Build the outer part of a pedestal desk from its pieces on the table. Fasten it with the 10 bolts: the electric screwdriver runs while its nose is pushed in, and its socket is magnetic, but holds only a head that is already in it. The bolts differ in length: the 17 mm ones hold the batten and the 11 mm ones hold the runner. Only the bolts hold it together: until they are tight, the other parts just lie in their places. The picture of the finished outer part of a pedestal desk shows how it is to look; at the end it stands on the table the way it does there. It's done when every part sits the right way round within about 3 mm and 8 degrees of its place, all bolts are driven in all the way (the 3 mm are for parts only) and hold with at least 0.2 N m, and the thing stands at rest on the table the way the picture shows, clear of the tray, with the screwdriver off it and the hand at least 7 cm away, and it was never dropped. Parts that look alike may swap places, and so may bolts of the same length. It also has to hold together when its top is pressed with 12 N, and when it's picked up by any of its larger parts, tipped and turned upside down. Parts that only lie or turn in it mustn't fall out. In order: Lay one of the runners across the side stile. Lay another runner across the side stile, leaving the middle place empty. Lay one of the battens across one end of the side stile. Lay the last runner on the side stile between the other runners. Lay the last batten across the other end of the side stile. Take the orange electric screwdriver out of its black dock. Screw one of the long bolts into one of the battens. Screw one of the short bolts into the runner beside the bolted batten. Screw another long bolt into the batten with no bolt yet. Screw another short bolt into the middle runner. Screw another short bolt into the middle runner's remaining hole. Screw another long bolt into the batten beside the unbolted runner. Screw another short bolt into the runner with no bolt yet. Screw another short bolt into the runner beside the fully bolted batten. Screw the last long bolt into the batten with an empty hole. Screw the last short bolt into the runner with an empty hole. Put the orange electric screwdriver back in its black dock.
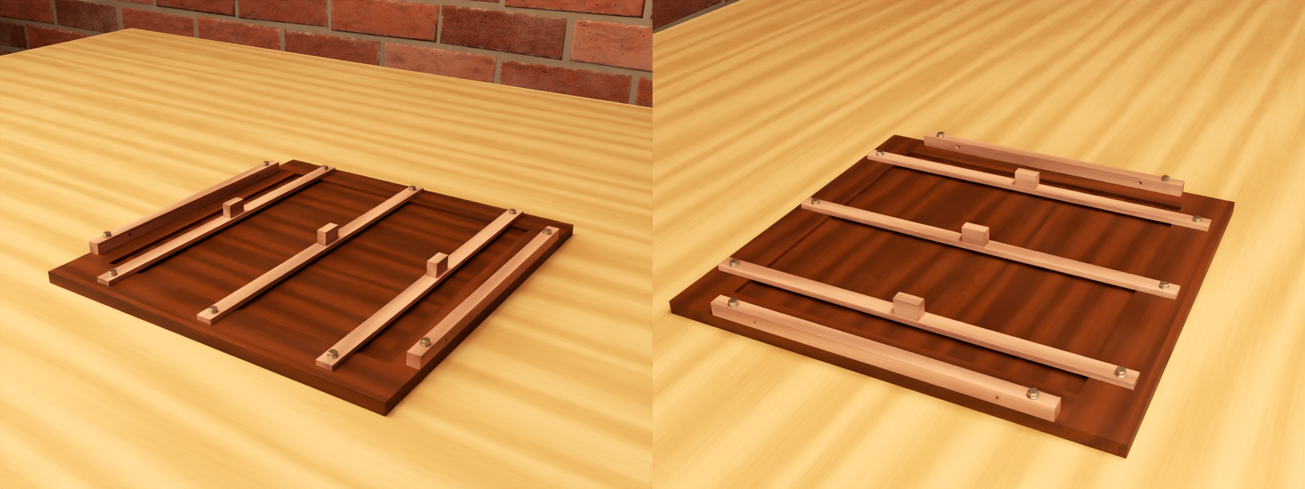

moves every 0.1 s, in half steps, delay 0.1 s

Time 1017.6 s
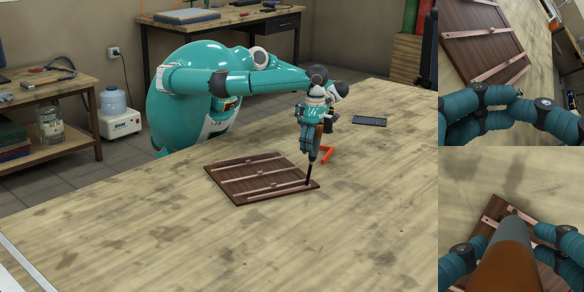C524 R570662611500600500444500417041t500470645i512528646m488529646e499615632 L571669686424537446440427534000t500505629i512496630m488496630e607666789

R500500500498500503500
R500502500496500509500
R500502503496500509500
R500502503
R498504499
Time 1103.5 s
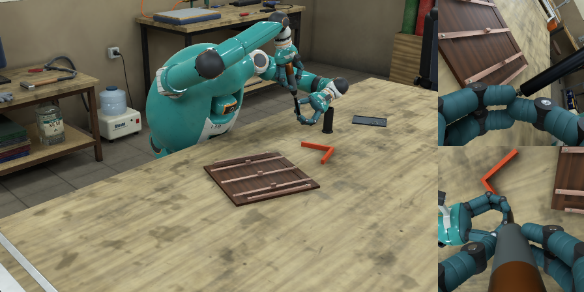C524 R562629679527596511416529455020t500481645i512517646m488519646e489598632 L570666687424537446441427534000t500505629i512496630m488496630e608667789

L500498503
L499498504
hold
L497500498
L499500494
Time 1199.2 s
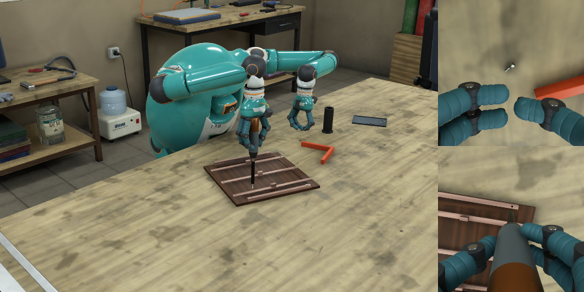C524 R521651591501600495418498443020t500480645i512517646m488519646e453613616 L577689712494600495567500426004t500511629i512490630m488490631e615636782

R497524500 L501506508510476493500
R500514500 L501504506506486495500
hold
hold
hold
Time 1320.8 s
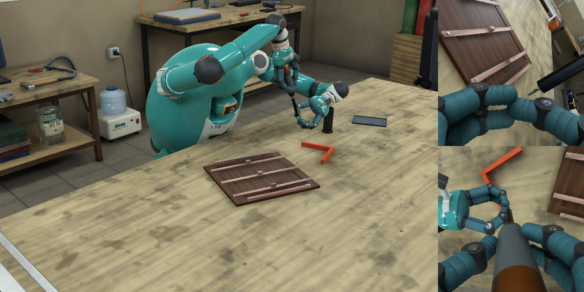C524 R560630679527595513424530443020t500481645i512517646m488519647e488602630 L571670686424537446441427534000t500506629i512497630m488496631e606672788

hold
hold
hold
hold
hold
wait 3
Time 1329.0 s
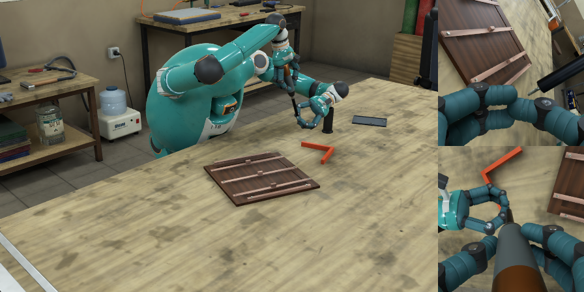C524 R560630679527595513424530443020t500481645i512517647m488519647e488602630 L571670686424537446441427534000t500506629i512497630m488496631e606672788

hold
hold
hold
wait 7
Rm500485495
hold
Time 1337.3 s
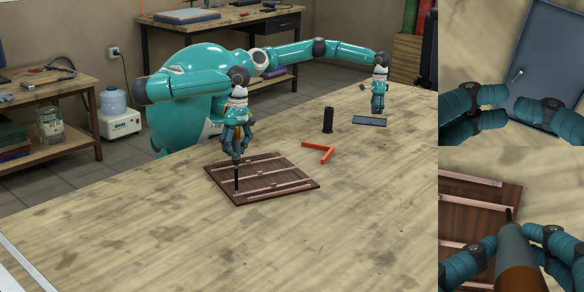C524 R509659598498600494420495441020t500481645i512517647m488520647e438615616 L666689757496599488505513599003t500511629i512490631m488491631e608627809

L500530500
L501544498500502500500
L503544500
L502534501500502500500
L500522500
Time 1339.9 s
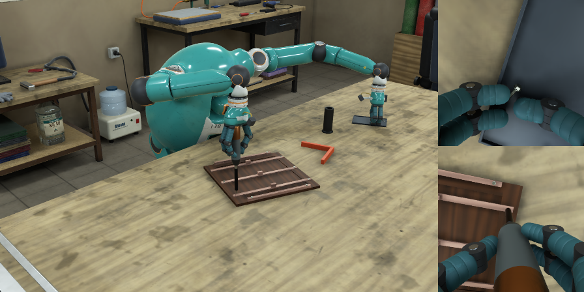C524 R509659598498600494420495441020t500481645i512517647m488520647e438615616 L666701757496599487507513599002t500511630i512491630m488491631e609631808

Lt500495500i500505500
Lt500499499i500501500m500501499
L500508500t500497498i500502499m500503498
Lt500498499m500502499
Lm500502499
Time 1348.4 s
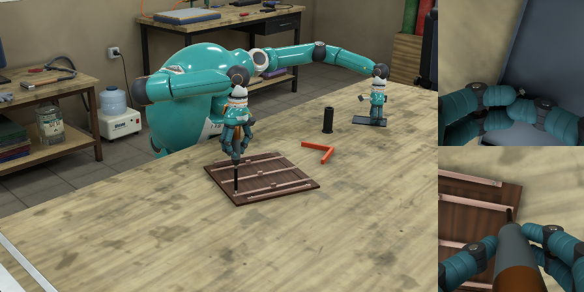C524 R509659598498600494420495441020t500481645i512517647m488520647e438615616 L666701757496599487507513599000t500505628i512496629m488496630e609631808

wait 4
R500500500502500501500
hold
R500502500502500501500
R500504500
R500508500
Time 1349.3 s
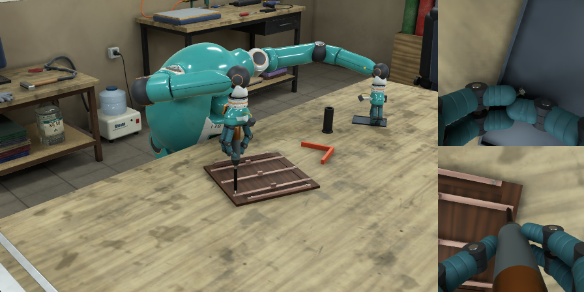C524 R508659598498600495420495440020t500481645i512517647m488520647e438615616 L666701757496599487507513599000t500505628i512496629m488496630e609631808

R500510500
R500508500
hold
R500504500
hold
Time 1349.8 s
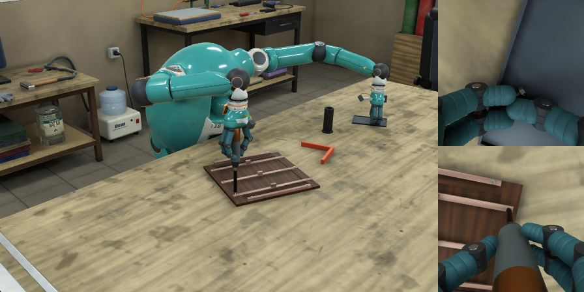C524 R508661599498600495420495441020t500481645i512517647m488520647e438616616 L666701757496599487507513599000t500505628i512495629m488496630e609631808

hold
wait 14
R500500500
R501496498
R503494500
R504492501
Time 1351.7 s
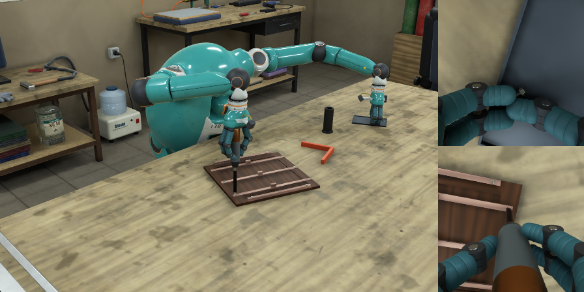C524 R508661598498600495420495441020t500481645i512517647m488520647e438616616 L666701757496599487507513599000t500505628i512496629m488496630e609631808

hold
R503500500
R502506501
R500508500
R500504500
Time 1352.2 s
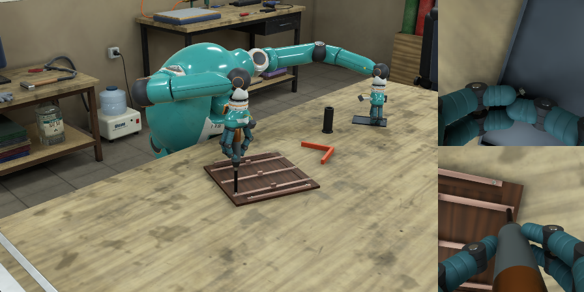C524 R509661599498600495420495440020t500481645i512517647m488520647e438616616 L666701757496599487507513599000t500505628i512496629m488496630e609631808

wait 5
R500500500
hold
R500502500
R502502501
R500504503
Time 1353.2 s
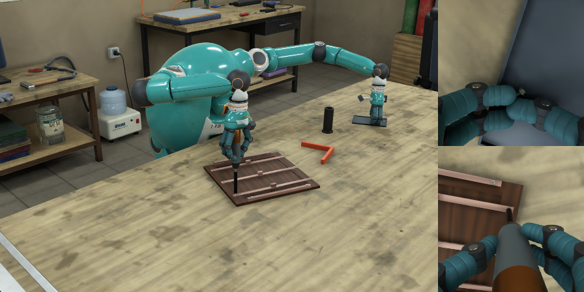C524 R508662598498600495420495440020t500481645i512517647m488520647e438616616 L666701757496599487507513599000t500505628i512496629m488496630e609631808

R499504502
R500504500
hold
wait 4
R500504500
R500508500
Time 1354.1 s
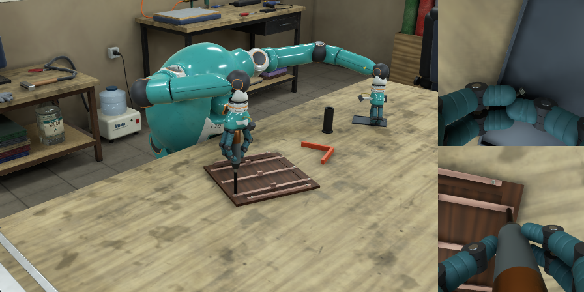C524 R508662599498600495420495441020t500481645i512517647m488520647e438616616 L666701757496599487507513599000t500505628i512495629m488496630e609631808

hold
R501508498
hold
R503506500
R502506501
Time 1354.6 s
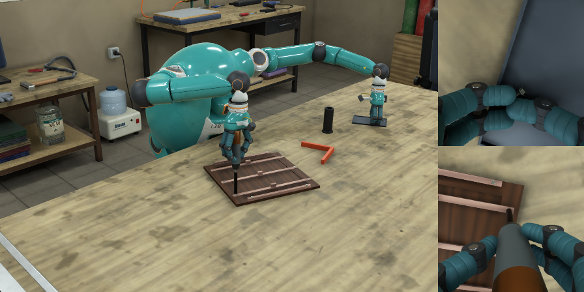C524 R509663599498600495420495441020t500481645i512517647m488520647e438617616 L666701757496599487507513599000t500505628i512495629m488496630e609631808

R499506502
hold
hold
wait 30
R500500500
R500492500
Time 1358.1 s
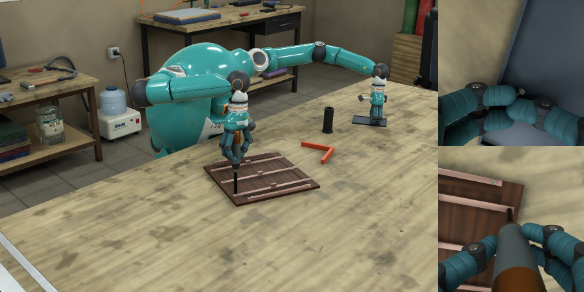C524 R508663599498600495420495441020t500481645i512517647m488520647e438617616 L666701757496599487507513599000t500505628i512495629m488496630e609631808

R500492500
R501494498
hold
R503502500
R503504500
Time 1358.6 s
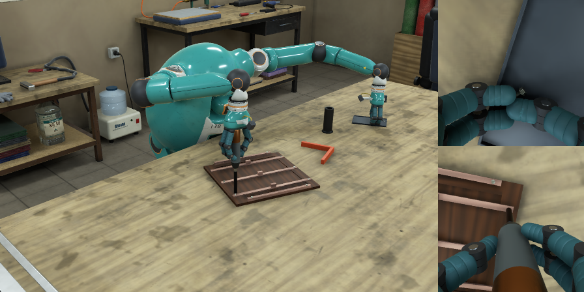C524 R508662599498600495420495440020t500481645i512517647m488520647e438616616 L666701757496599487507513599000t500505628i512496629m488496630e609631808

R501504498
R500502500
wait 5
R500504500t500522490i500484494m500480492
R502508501t500523489i500483493
R502510501m500479492
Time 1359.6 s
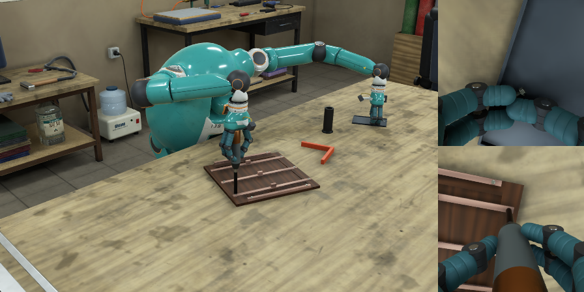C524 R508662599498600495420495441020t500482645i512517646m488519647e438617616 L666701757496599487507513599000t500505628i512495629m488496630e609631808

hold
R500510500
hold
hold
R500510497
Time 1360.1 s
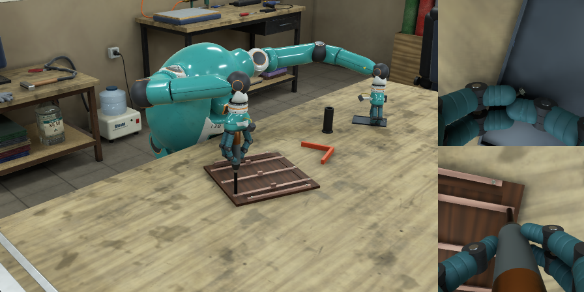C524 R509663599498600495420495440019t500482645i512517646m488519647e438617616 L666701757496599487507513599000t500505628i512495629m488496630e609631808

hold
R501510498
hold
R500510500
R500512500
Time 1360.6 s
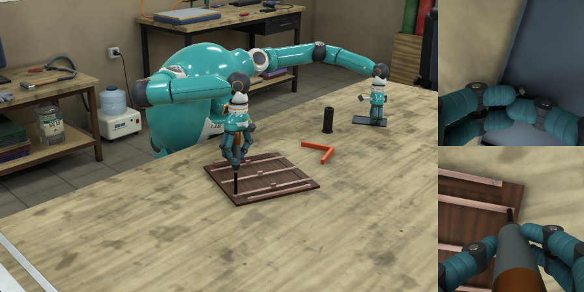C524 R509664599498600495420495440019t500482645i512517646m488519647e438617616 L666701757496599487507513599000t500505628i512495629m488496630e609631808

hold
hold
hold
hold
hold
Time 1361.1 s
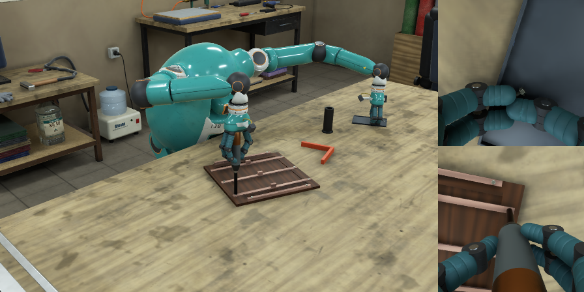C524 R509664599498600495420495441019t500482645i512517646m488520647e438617616 L666701757496599487507513599000t500505628i512495629m488496630e609631808

hold
Re503540492
R501512498
R500514497 L500500500
L500490500
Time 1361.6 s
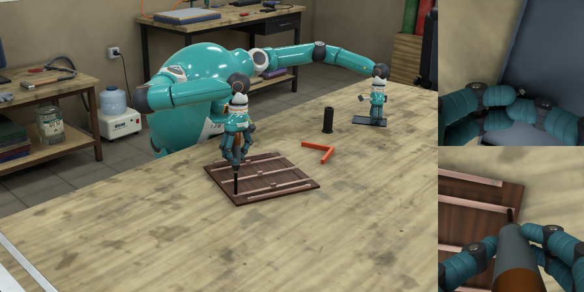C524 R509664599498600495420495440019t500482644i512517646m488519646e439622615 L666701757496599487507513599000t500505628i512495629m488496630e609631808

L497472498500504500500
L492454494498510499500t500500499i500501500m500501500
L482452487494524501500t500500499
L470460476490540500500t500499500
R500512500 L465470467487552501500t500499500
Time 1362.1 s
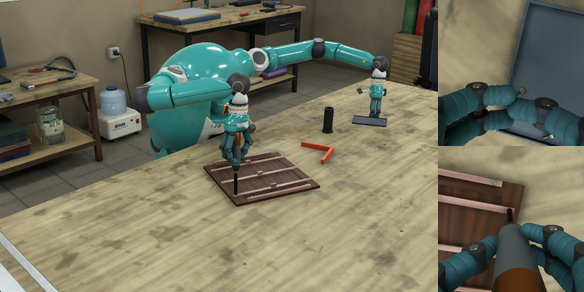C524 R509664599498600495420495440019t500482644i512517646m488519646e439622615 L663692755494599485520516597000t500506628i512496630m488496630e608628809

L462478467486558499500
L462484467484560501500
L463486469484560501500
L462486467483560500500
Ri500484494 L459482468482560497500
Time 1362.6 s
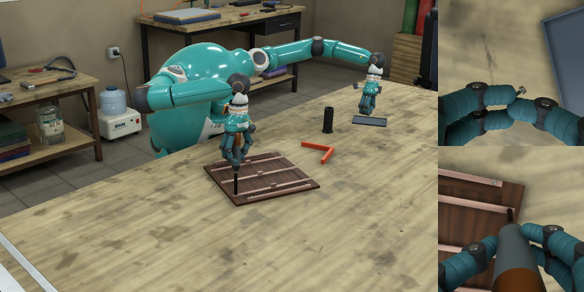C524 R509665599498600495420495440019t500482644i512517646m488519646e438622615 L653686746484596477567528568000t500506629i512496630m488496630e608626811

R498512499 L458482469481558496500
L458482469478558496500
L459486468476558495500
L459488468477558494500
L459488468476556492500
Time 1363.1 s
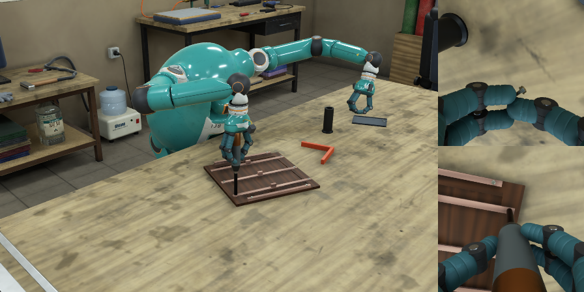C524 R509665599498600495420495440019t500482644i512517646m488519646e438622615 L641682738473592470593533516000t500506629i512496630m488496630e607626811

L459484468475556494500
R500512500 L459482468473556493500
L459482468470554493500
L458484469470554493500
L456484468470554490500
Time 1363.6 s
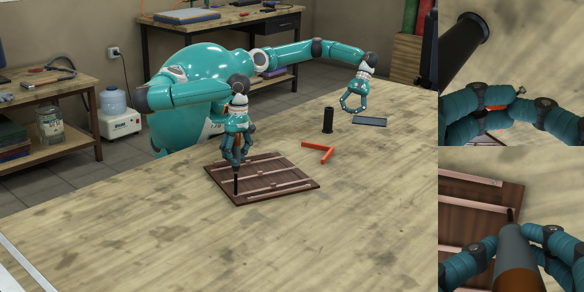C524 R509665599498600495420495440019t500482644i512517646m488520646e438622615 L629677729462585464588523459000t500506629i512496630m488496630e608627811

R498512499 L459486468468552489500
R498512499m500478491 L460490466465550487500
L460492466463546486500
L459492468462546485500
L457494467460546483500e500510500
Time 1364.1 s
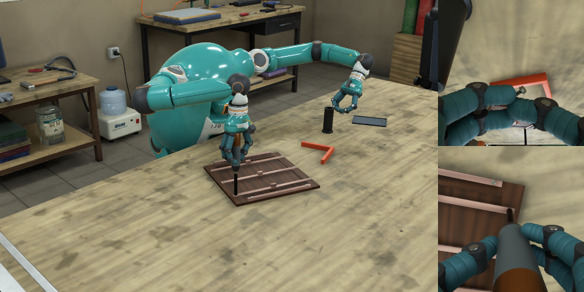C524 R509665599498600495420495440020t500482644i512517646m488520646e438622615 L617674721453578458560493420000t500506629i512496630m488496630e608631810

Re498504499 L458496462460544483500
L460498463460542483500
L456502466460542483500
L457494467457542481500
L459494468457542481500
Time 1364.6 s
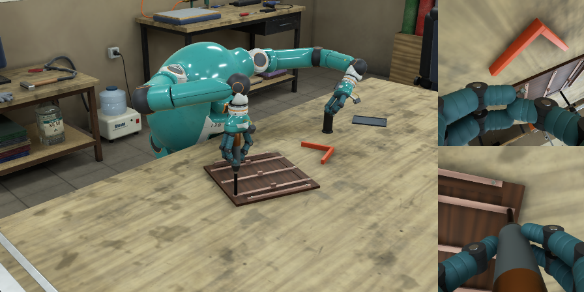C524 R509665599498600495420495440019t500482644i512517646m488520646e438622615 L605672711446568451519453414000t500506629i512496630m488496630e609638809

L459496468459542482500
L456498466457540481500
L456496466455540480500e504542481
Re497504500 L456498468455538480500
L457496467454536482500
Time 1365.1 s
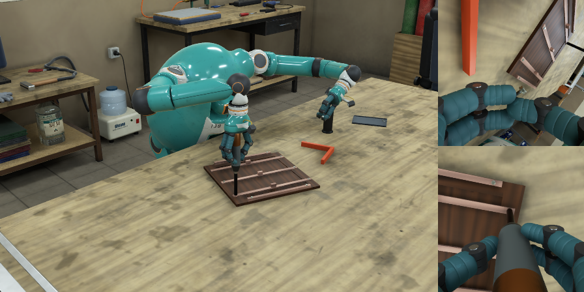C524 R509665599498600495420495440019t500482644i512517646m488520646e438623615 L593671703437558448478422441000t500506629i512496630m488496630e609649805

L459496465452536480500
L456500466454534479500
L454498464452532478500
L454498464451530479500
L456498466451528479500
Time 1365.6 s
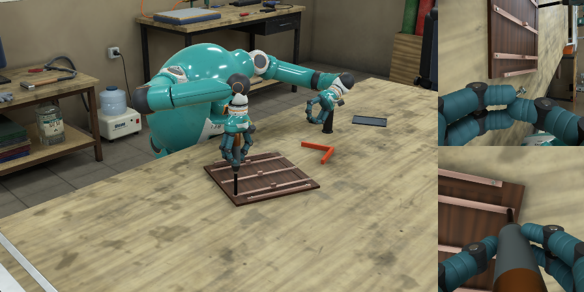C524 R509665599498600495420495441020t500482644i512517646m488520646e438622615 L580670693430546446450414491000t500506629i512496630m488496630e608663796

L462498470456526483500
L470500476462522485500
L480500480472516487500
L487500488483510493500
L493502493491504496500
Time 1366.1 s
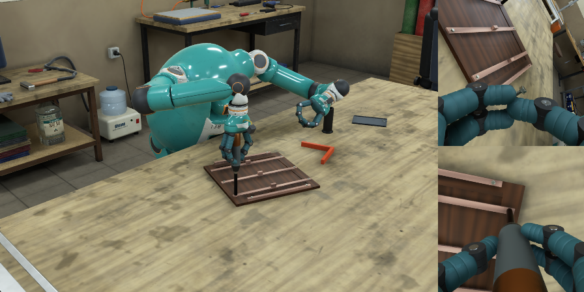C524 R509665599498600495420495441020t500482644i512517646m488520646e438622615 L572669687425537446441426531000t500506629i512496630m488496630e605674788

hold
hold
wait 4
L500500500500502500500
hold
hold
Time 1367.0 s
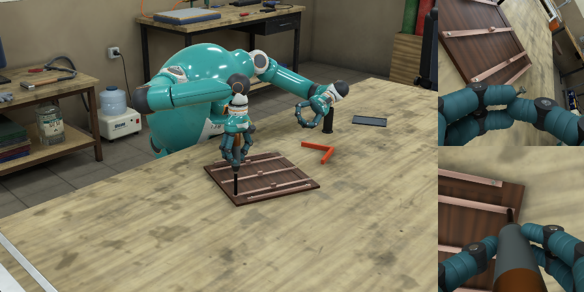C524 R509665599498600495420495441020t500482644i512517646m488520646e438622615 L571669686424537446440428534000t500506629i512496630m488496630e605675787

hold
R497512498503500500500t500521491i500485495m500480493
R492508494506500495500t500519491i500486495m500481493
R484504488511500488500t500519492
R471504479518500479500t500518493i500487496m500482494
R463506473521500471500
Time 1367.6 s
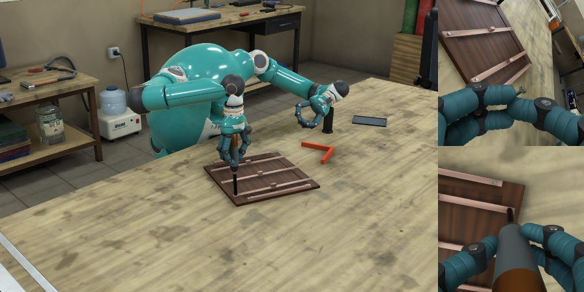C524 R506664597505600501420504440020t500482644i512517646m488520646e435622616 L571669686424537446440428534000t500506629i512496630m488496630e605675787

R457510471523500468500t500518493m500483494
R457516471525500469500i500488496
R461520472524500470500
R469516475520500472500t500517493
R480502483514500481500
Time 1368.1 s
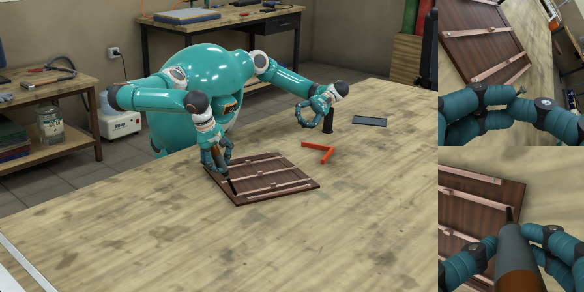C524 R496667590533592521426539445020t500481645i512517646m488520646e418621621 L571669686424537446440428534000t500506629i512496630m488496630e605675787

R492482497508500489500
R505456514503500492500
R517442535500502497500
R533444561 L500500500
R542450575498502499500m500483494
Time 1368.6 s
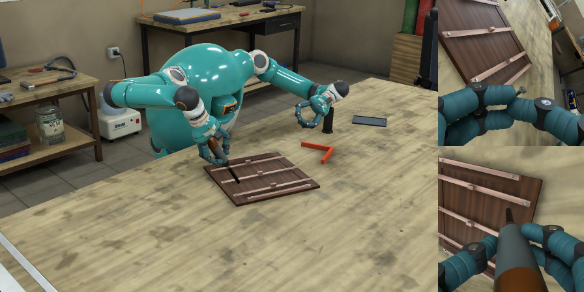C524 R497658594540588525429548448020t500481645i512517647m488520647e415619623 L571669686424537446440428534000t500506629i512496630m488496630e605675787

R550450578
R551452579498502499500e516490495
R552454578
R550456578500502497500
R546458583
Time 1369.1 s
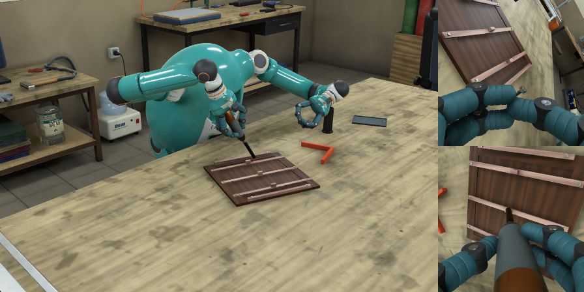C524 R511645616542588523429547448020t500481645i512517647m488520647e418616622 L571669686424537446440428534000t500506629i512496630m488496630e605675787

R542458585500500497500
R548462584500502497500
R552466582498502499500e558492485
R552466582498502499500
R549466585
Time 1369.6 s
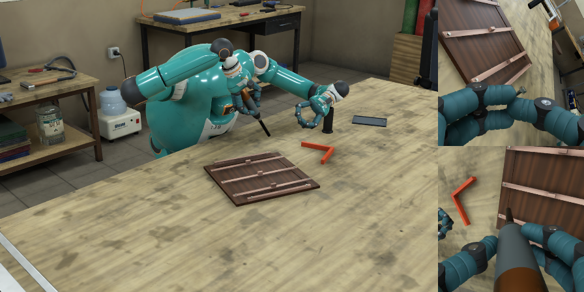C524 R525636638543588521429548449020t500481645i512517647m488520647e430615618 L571670686424537446440427534000t500506629i512496630m488496630e605675787

R551468586500502497500
R551472586
R550476581500500497500
R548480574
R547484571498502499500
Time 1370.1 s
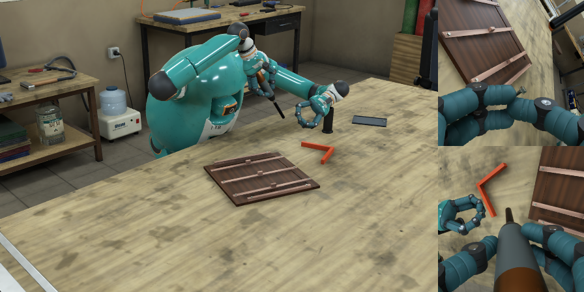C524 R539628661545587520429549449020t500481645i512517647m488520647e452611617 L571669686424537446440428534000t500506629i512496630m488496630e605675786

R546490570
R540502561500502497500e558480515
R530510547
R517518525
R507520507
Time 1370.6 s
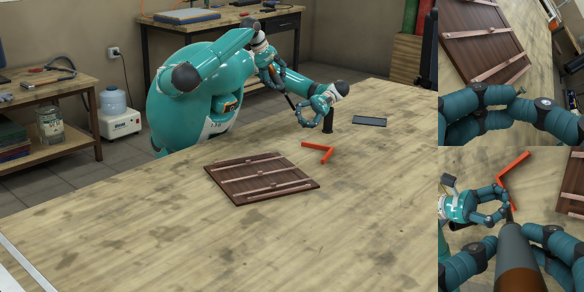C524 R550628677546587518429549450020t500481645i512517647m488520647e470606620 L571669686424537446440428535000t500506629i512496630m488496630e604674787

R502506501
hold
hold
R500498500
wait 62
R501498498500502503500
R506498499501504506500
